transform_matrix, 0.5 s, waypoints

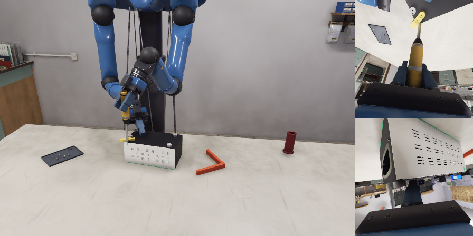R 532 89 114, 78 45 -44, -50 87 -1, 0. L 604 28 256, 47 -43 -77, 67 74 0, 34. Base. Camera 1505 341 609, -91 -10 -39, -11 99 1
right matrix: -0.379 -0.500 0.779 0.532 -0.226 0.866 0.446 0.089 -0.897 -0.007 -0.441 0.114; gripper: 0.000
left matrix: -0.575 0.671 0.468 0.604 0.518 0.742 -0.426 0.028 -0.633 -0.002 -0.774 0.256; gripper: 0.034
base: 0.000 0.000 0.000

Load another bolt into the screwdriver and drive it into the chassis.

right matrix: -0.395 -0.500 0.771 0.533 -0.233 0.866 0.442 0.088 -0.888 -0.005 -0.459 0.106; gripper: 0.001
left matrix: -0.575 0.672 0.467 0.606 0.517 0.741 -0.429 0.028 -0.634 -0.006 -0.773 0.257; gripper: 0.024
